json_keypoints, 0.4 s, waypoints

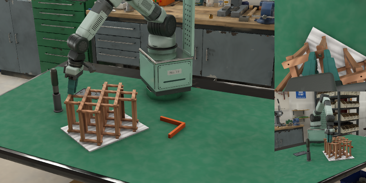R 524 195 185, 21 -5 -98, -53 -85 -7, 16. Camera 739 1894 896, -27 -88 -40, -95 31 -3
{"arm": {"points": [499.6, 201.4, 302.3, 533.8, 210.5, 186.3, 514.9, 180.2, 183.8]}}

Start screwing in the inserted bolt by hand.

{"arm": {"points": [527.0, 191.4, 307.5, 540.5, 208.5, 187.8, 519.6, 174.6, 187.2]}}
